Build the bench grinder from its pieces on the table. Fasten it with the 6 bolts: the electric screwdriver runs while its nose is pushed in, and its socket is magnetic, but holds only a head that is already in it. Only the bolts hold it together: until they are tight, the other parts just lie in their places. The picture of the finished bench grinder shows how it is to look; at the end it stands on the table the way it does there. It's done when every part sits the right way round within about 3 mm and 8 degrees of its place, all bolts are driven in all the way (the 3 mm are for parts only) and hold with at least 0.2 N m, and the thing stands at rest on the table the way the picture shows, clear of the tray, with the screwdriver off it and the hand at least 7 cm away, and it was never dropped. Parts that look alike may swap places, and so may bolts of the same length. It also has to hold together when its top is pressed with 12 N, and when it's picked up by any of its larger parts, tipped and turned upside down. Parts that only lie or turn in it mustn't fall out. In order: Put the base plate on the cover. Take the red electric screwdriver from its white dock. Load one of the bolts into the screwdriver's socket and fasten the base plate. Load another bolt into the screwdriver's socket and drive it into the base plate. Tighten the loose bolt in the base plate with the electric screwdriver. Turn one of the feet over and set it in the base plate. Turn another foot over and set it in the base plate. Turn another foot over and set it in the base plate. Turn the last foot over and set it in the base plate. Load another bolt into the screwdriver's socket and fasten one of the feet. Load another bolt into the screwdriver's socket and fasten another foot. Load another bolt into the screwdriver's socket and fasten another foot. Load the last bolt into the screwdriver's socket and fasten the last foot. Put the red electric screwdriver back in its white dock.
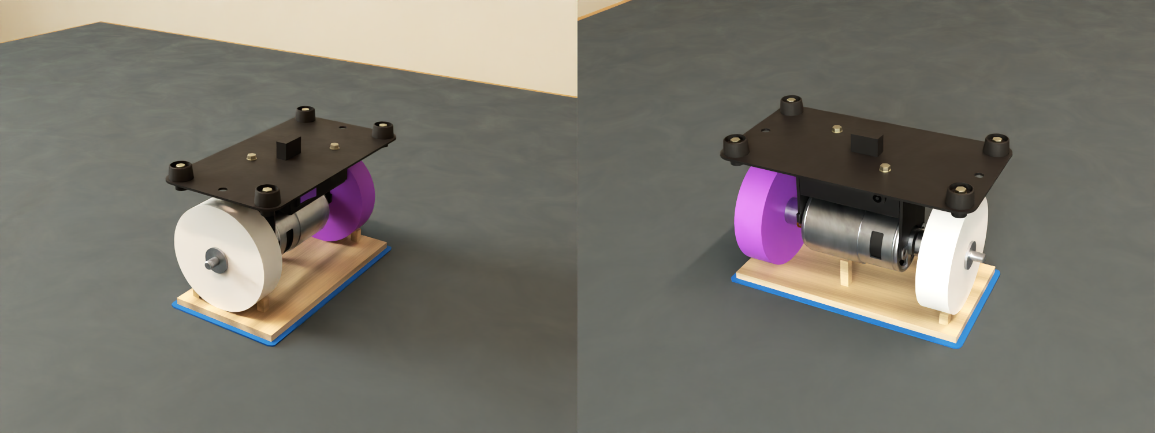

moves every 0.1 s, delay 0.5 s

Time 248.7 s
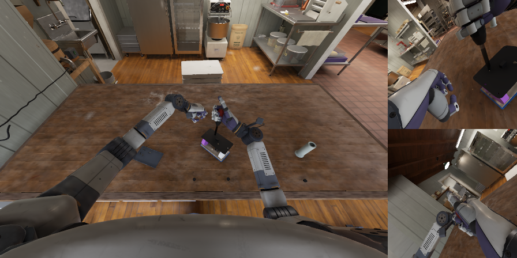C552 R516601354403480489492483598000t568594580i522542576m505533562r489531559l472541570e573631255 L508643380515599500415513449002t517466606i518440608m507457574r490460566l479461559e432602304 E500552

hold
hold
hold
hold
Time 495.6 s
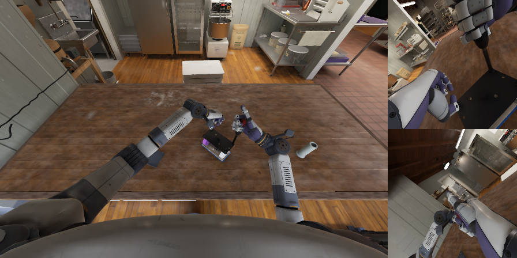C552 R538602339402482490492483598000t568594580i521540574m505533560r489530557l473540569e577632241 L530640366515599501415514449002t518466607i518440608m507457575r490460566l479461559e443607300 E500552

hold
hold
L499500500
R500500500 L493500499499500500500
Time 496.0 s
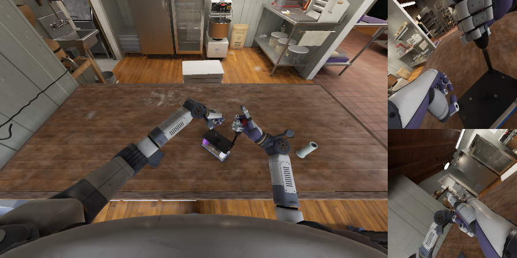C552 R538602339402482490492483598000t568594580i521540574m505533560r489530557l473540569e577632241 L530640366515599501415514449002t518466607i518440608m507457575r490460566l479461559e443607300 E500552

R500497500 L484499498
R500490500 L469498496497499500500
R500484500 L457496493496499499500
R500477500 L447496490495498499500
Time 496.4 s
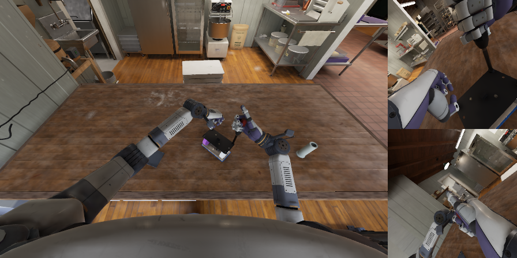C552 R538602339402482490492483598000t568594580i521540574m505533560r489530557l473540569e577632241 L530640366515599501415514449002t518466607i518440608m507457575r490460566l479461559e443607300 E500552

R500477499 L444497487495499499500
R500482499 L443499487495499500500
R500488500 L445502489495499499500
L445504490494498499500
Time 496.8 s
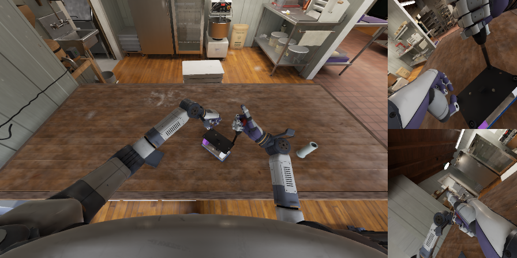C552 R538601339402482490492484598000t568594580i521540574m505533560r488530557l473540569e577632240 L525640365515599499415513448002t518466607i518440608m507457575r490460566l479461559e438608299 E500552

L443507490494498499500
L444509489495499500500
L445512488495499500500
L445515488495499499500
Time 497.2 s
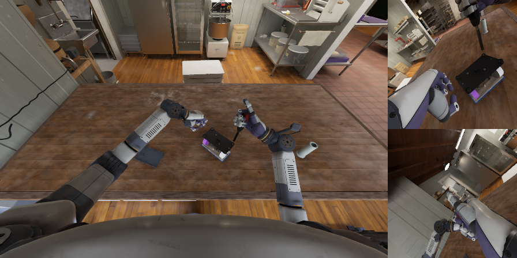C552 R538592339402481490493484598000t568594580i521540574m505533560r488530557l473539569e580631242 L502639360516598493417510446002t518466607i518440608m507457575r490460566l479461559e418610291 E500552

L445517489495498499500
L446519489495499499500
L448520489495499499500
L448522490495499499500
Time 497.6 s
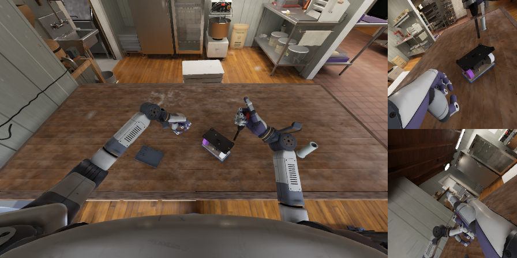C552 R538591339402481490493484599000t568594580i521540574m505533560r488530557l473539569e580631242 L483641356518598488418508443002t518466607i518440608m507457575r490460566l479461559e407610285 E500552

L448523490495498500500
L449524490495498500500
L451525490495499499500
L454526490496499499500
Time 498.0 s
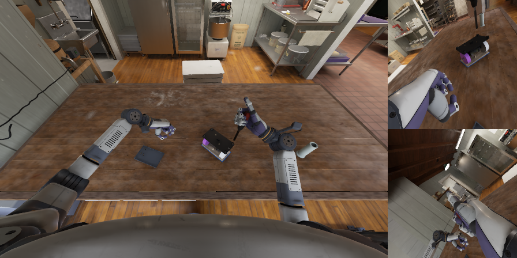C552 R538592339402481490493484598000t568594580i521540574m505533560r488530557l473539569e580631242 L462647352519596482419505441002t518466607i518440608m507457575r490460566l479461559e395609276 E500552

L457525491496499499500
L466520492
L476514495498499500500
L488507497
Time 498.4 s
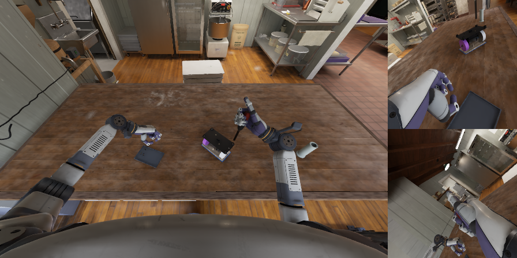C552 R538592339402481490493484598000t568594580i521540574m505533560r488530557l473539569e580631242 L440657347521595475421501439002t518466607i518440608m507457575r490460566l479461559e388607268 E500552

hold
hold
hold
hold
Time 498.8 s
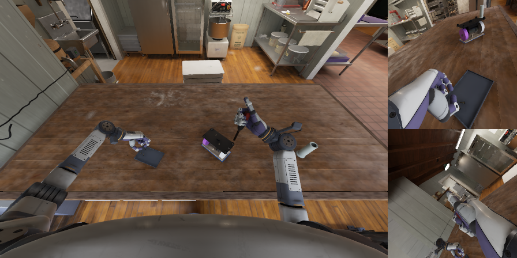C552 R538592339402481490493484598000t568594580i521540574m505533560r488530557l473539569e580631242 L426665343522593471421500439002t518466607i518440608m507457575r490460566l479461559e386606266 E500552

hold
hold
hold
hold
hold
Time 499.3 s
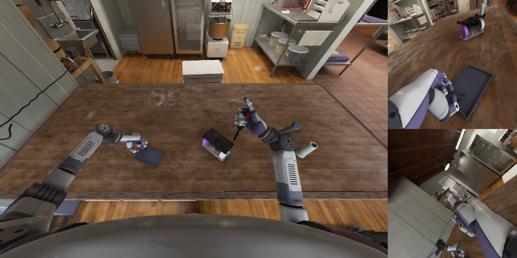C552 R538592339402481490493484598000t568594580i521540574m505533560r488530557l473539569e580631242 L423667343522593471421499438002t518466607i518440608m507457575r490460566l479461559e386606266 E500552

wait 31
L500500500501502500500
L500499501502505501500
L501499502504510503500
L503499503507515505500
L504500502509518505500
L504499502510519505500
L502500501509517504500
L502500501507513503500
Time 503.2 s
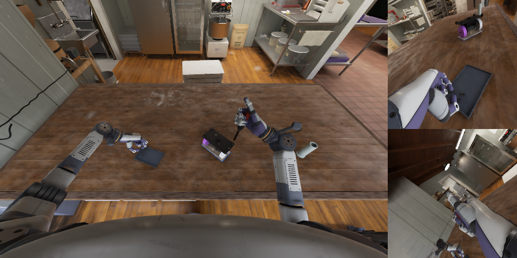C552 R538592339402481490493484598000t568594580i521540574m505533560r488530557l473539569e580631242 L422666343520594471419499441002t518466607i518440608m507457575r490460566l479461559e386606266 E500552

L501500501504508501500
hold
hold
hold
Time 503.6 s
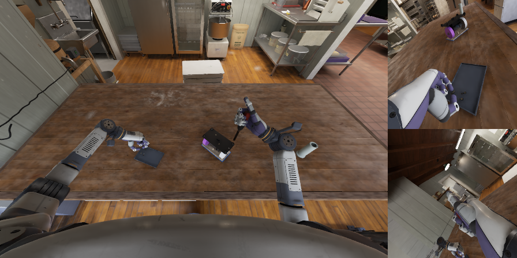C552 R538592339402481490493484598000t568594580i521540574m505533560r488530557l473539569e580631242 L423666344507598480407499464002t518466607i518440608m507457575r490460566l479461559e387605270 E500552

hold
hold
hold
hold
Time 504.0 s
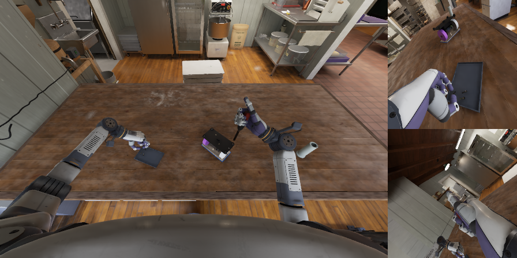C552 R538592339402481490493484598000t568594580i521540574m505533560r488530557l473539569e580631242 L423666345504599483404499471002t518466607i518440608m507457575r490460566l479461559e388605271 E500552

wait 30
L500501498
L501502496
L502503495
L502504495
L502504495
L501504495
L501504495
L501504495
L502503495
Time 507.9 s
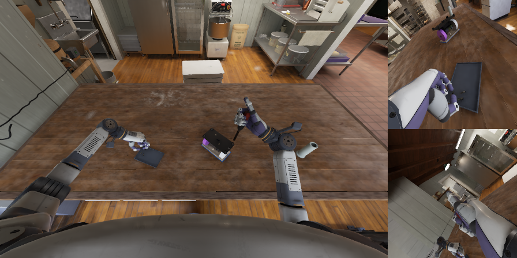C552 R538592339402481490493484598000t568594580i521540574m505533560r488530557l473539569e580631242 L424667343504598483404499471002t518466607i518440608m507457575r490460566l479461559e387606269 E500552

L502502496
L502503495
L502504495
L501504495
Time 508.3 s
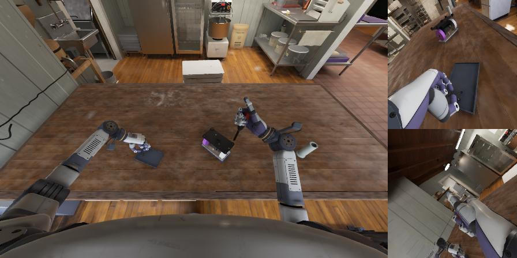C552 R538592339402481490493484598000t568594580i521540574m505533560r488530557l473539569e580631242 L424669341504599483404499471002t518466607i518440608m507457575r490460566l479461559e387606268 E500552

L501503496
L501504497
L501505499
L500504500
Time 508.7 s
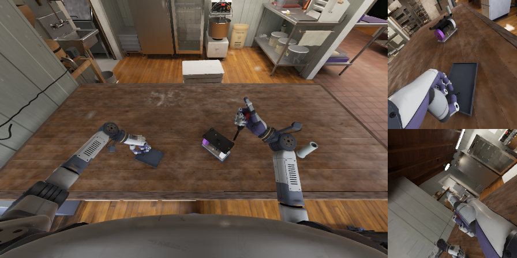C552 R538592339402481490493484598000t568594580i521540574m505533560r488530557l473539569e580631242 L425670340504599483404499471002t518466607i518440608m507457575r490460566l479461559e387606267 E500552

L500503500
hold
L500502500
L500502500
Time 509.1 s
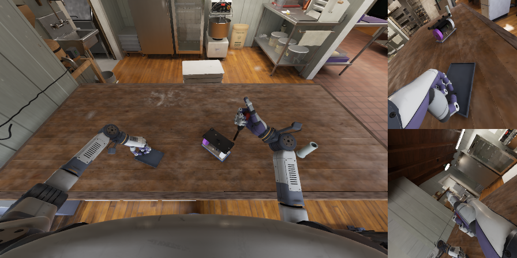C552 R538592339402481490493484598000t568594580i521540574m505533560r488530557l473539569e580631242 L426672338504599483404499471002t518466607i518440608m507457575r490460566l479461559e387607265 E500552

hold
L500501500
L500502499
L500502499
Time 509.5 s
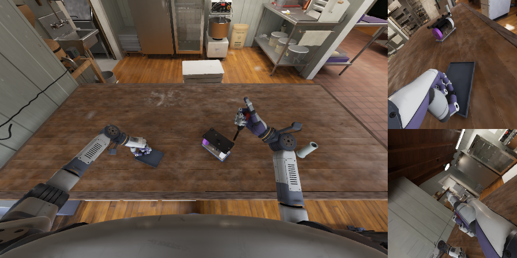C552 R538592339402481490493484598000t568594580i521540574m505533560r488530557l473539569e580631242 L426673338504599483404499471002t518466607i518440608m507457575r490460566l479461559e387607265 E500552

L500503499
L500500500
hold
hold
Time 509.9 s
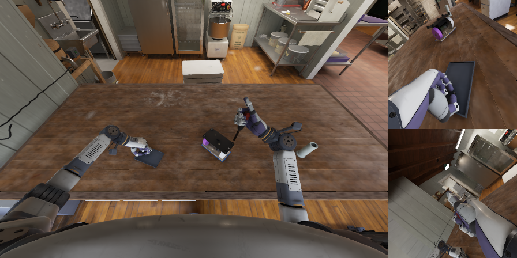C552 R538592339402481490493484598000t568594580i521540574m505533560r488530557l473539569e580631242 L426673338504599483404499471002t518466607i518440608m507457575r490460566l479461559e387608265 E500552

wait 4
L501499500
L503499501t499501500
L505499501
L506500501
L506500501
L505500502
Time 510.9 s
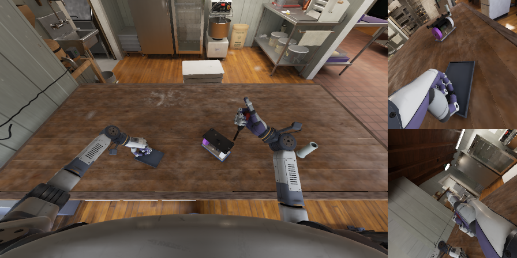C552 R538592339402481490493484598000t568594580i521540574m505533560r488530557l473539569e580631242 L426673338504599483404499471002t518465606i518440608m507457575r490460566l479461559e387608265 E500552

L505499502t501500500
L504497502
L503493501
L501489502
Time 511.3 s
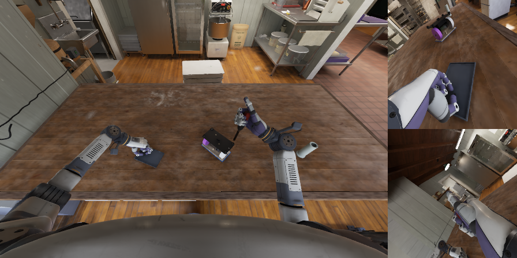C552 R538592339402481490493484598000t568594580i521540574m505533560r488530557l473539569e580631242 L427673339504598483404499471003t517466606i518440608m507457575r490460566l479461559e388608266 E500552

L498487508
L495488515
L494490519
L494492517
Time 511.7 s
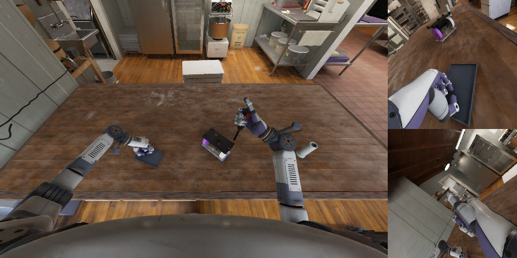C552 R538592339402481490493484598000t568594580i521540574m505533560r488530557l473539569e580631242 L429673339504598483404499471003t518466606i518440608m507457575r490460566l479461559e389608266 E500552

L496495510
hold
L500499500
hold
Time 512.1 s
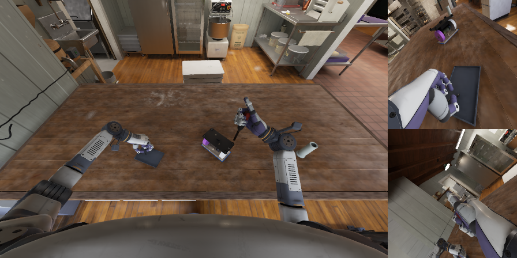C552 R538592339402481490493484598000t568594580i521540574m505533560r488530557l473539569e580631242 L428668343504599483404499471003t518466606i518440608m507457575r490460566l479461559e389607270 E500552

hold
hold
hold
hold
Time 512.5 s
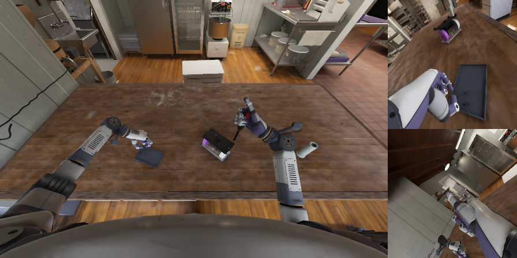C552 R538592339402481490493484598000t568594580i521540574m505533560r488530557l473539569e580631242 L427667347504598483404499471003t518466606i518440608m507457575r490460566l479461559e390606273 E500552

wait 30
L499500499499497500500
L498499499497494499500
L496499498494488498500
L494500497492483497500
L493501495491479496500
L493501495491478495500
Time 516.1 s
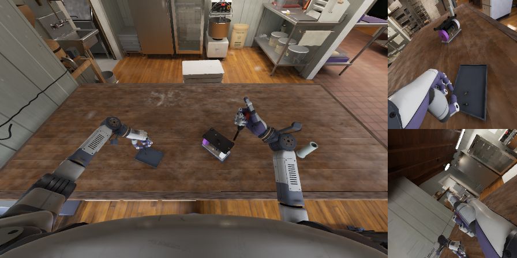C552 R538592339402481490493484598000t568594580i521540574m505533560r488530557l473539569e580631242 L427666347504599483404499471003t518466606i518440608m507457575r490460566l479461559e390606273 E500552

L494501496492482495500
L496502497494487496500
L498502499497493498500
hold
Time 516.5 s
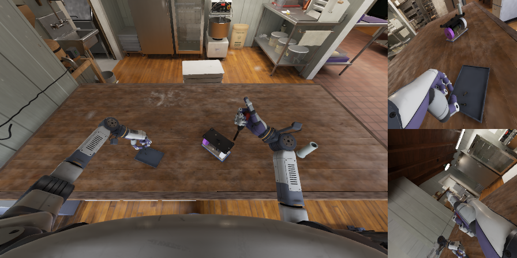C552 R538592339402481490493484598000t568594580i521540574m505533560r488530557l473539569e580631242 L426666346509597478409499458003t518466606i518440608m507457575r490460566l479461559e389606271 E500552

hold
hold
hold
hold
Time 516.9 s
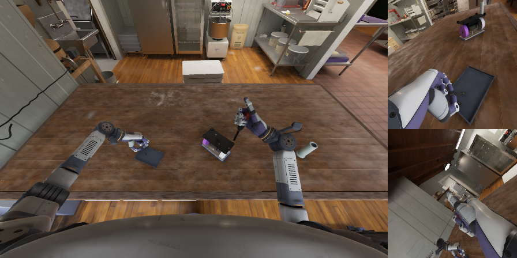C552 R538592339402481490493484598000t568594580i521540574m505533560r488530557l473539569e580631242 L424667344522593471423499436003t518466606i518440608m507457575r490460566l479461559e387607266 E500552

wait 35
L501501498
L502502497
L503503496500501500500
L504503496
L504504496
L503504496500501500500
L503504496
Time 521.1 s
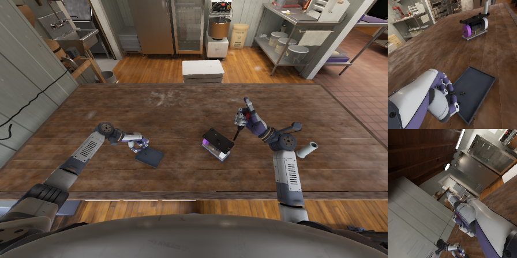C552 R538592339402481490493484598000t568594580i521540574m505533560r488530557l473539569e580631242 L425667343522593471424498435003t518466606i518440608m507457575r490460566l479461559e387607265 E500552

L503504496
L503504496500501500500
L502504497
L503504497
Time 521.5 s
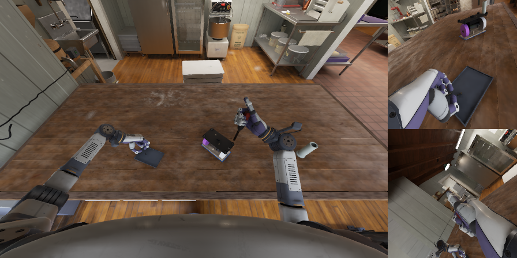C552 R538592339402481490493484598000t568594580i521540574m505533560r488530557l473539569e580631242 L426668342522593471423498436003t518466606i518440608m507457575r490460566l479461559e387608264 E500552

L502504496500501500500
L502504496
L501504497
L501504499
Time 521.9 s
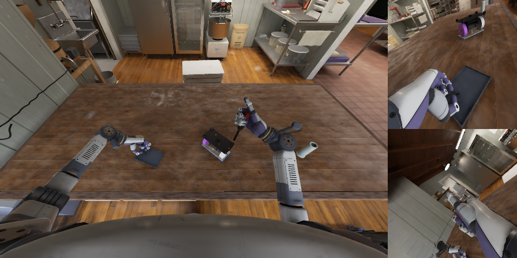C552 R538592339402481490493484598000t568594580i521540574m505533560r488530557l473539569e580631242 L427670341522593471422498437003t518466606i518440608m507457575r490460566l479461559e387608264 E500552

L501504500
L501504500
L500503500
L500502500
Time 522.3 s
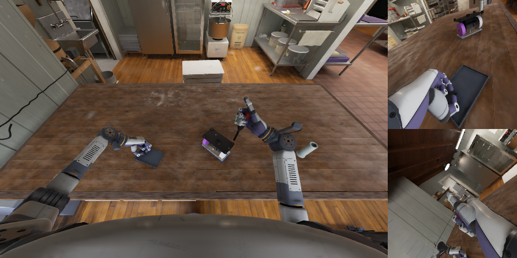C552 R538592339402481490493484598000t568594580i521540574m505533560r488530557l473539569e580631242 L428672339521593471421498438003t518466606i518440608m507457575r490460566l479461559e388609263 E500552

L500502499
L500503499
L500503499
L500500500
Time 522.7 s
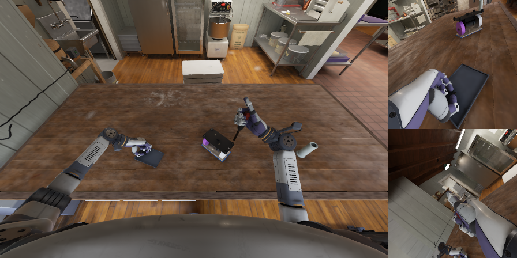C552 R538592339402481490493484598000t568594580i521540574m505533560r488530557l473539569e580631242 L428673339521593470421498438003t518466606i518440608m507457575r490460566l479461559e388610263 E500552

Li499500501
hold
hold
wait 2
Lt500499500i500501500
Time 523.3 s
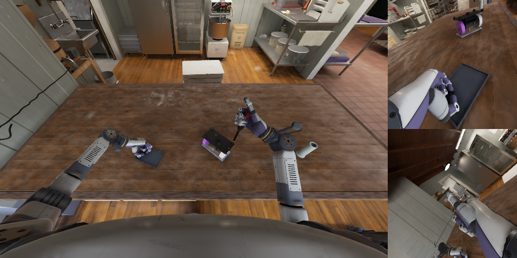C552 R538592339402481490493484598000t568594580i521540574m505533560r488530557l473539569e580631242 L428673339521593471421499438002t518466606i519440607m507457575r490460566l479461559e389610263 E500552

L500502500t500497498i501504498m500500498r500500498l500500499
L500503500t500496498m500500497r500500497l500500497
L500503499t500496498i501504498m500500497l501500497
Lm500500497r500500497
L500502499t500498500m500500497r500500497l501499498
L500503500i500501500m500500497l501500498
L500504500t500499500m500500497r500500497l500500498
Lt500499500i500501500m500500497l500500498
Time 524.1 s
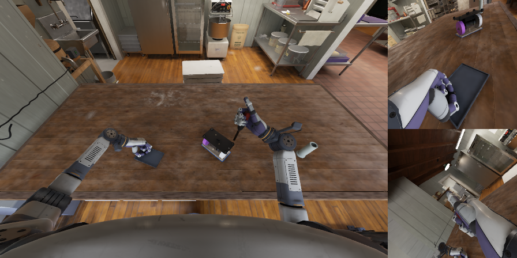C552 R538592339402481490493484598000t568594580i521540574m505533560r488530557l473539569e580631242 L428674339521593471421499438000t518464605i519443606m507457573r490460565l479461558e389610263 E500552

Li500501501m500500497r500500497l500500498
L499505500m500500497l500499498
Lm500500497r500499498
L499505499t500498501i500501501m500499498l500499499
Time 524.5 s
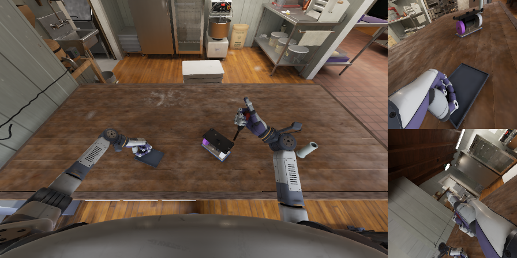C552 R538592339402481490493484598000t568594580i521540574m505533560r488530557l473539569e580631242 L428674340521593471421499438000t518461604i519446605m507457569r490460561l479461555e389610263 E500552

Lr499499499l500499499
Lm500499499r499499499
L499505499t499498500m500499499l500499499
Li500502500r500499499
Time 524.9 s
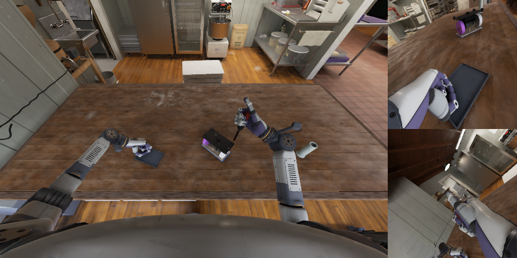C552 R538592339402481490493484598000t568594580i521540574m505533560r488530557l473539569e580631242 L428674340522593471421499438000t519461604i520447605m507457565r491460558l479460552e389610264 E500552

Lr500499499
Lr500498499
L499505499
hold
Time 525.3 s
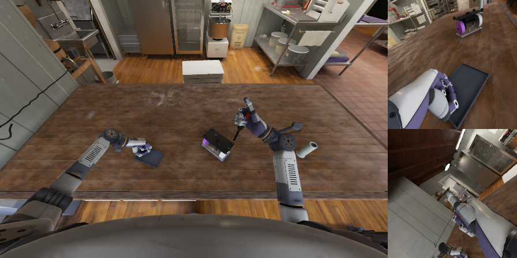C552 R538592339402481490493484598000t568594580i521540574m505533560r488530557l473539569e580631242 L428674340522593471421499438000t519460604i520447606m507456563r490459557l478459551e389610264 E500552

hold
hold
Lt499497499e511511497
L499503499t500492496i501507497m500500502r500501501l500500501
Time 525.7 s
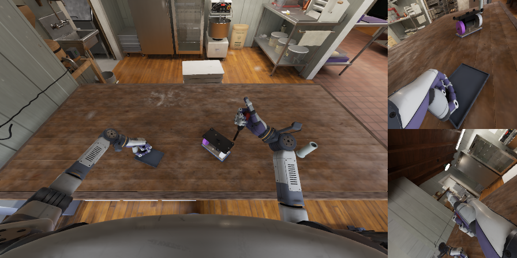C552 R538592339402481490493484598000t568594580i521540574m505533560r488530557l473539569e579631242 L428674340522593471421499438000t519461604i519447606m507455563r490457556l478458551e389610264 E500552

L500500499t501486492i502512493
L500497499m500500501
L500494499t502485492i503513492m500500499
L500493499i503514491r500499499
L500494500l500500499
Lt502486490
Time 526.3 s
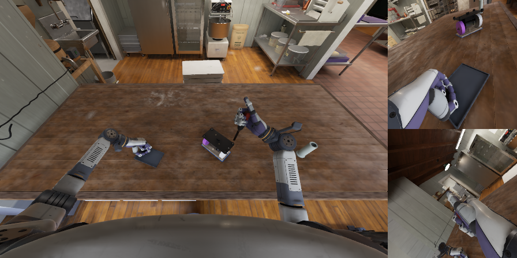C552 R538591339402481490493484598000t568594580i521540574m505533560r488530557l473539569e580631242 L428674340522593471421499438000t518460604i519447606m507455563r490457556l478458551e391613263 E500552

Li503514490
hold
hold
hold
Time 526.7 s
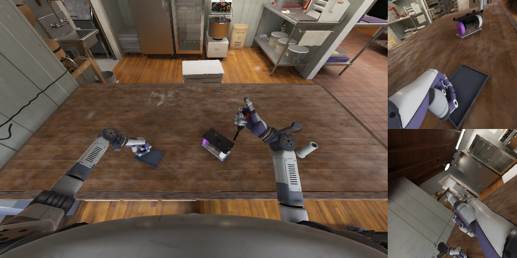C552 R538591339402481490493484598000t568594580i521540574m505533560r488530557l473539569e580631242 L428672339521593471421498438000t518459605i519447607m507455563r490457556l478458552e391612262 E500552

hold
hold
hold
hold
